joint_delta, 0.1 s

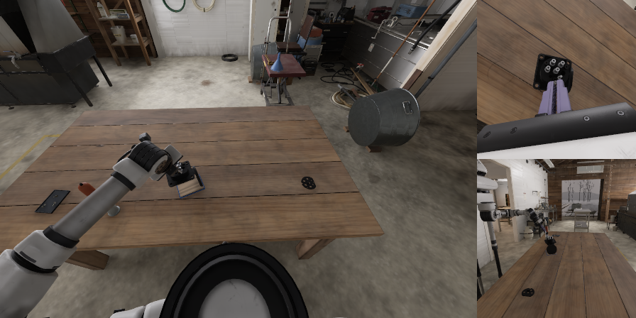R joints -100 86 87 133 117 69 96, 662 223 995, 57 12 -81, 63 -70 35, 4. Torso joints 690. Base. Camera 248 -4 1480, 67 -3 -75, -5 -100 0

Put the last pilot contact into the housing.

R466479507494542442560496 B500500500
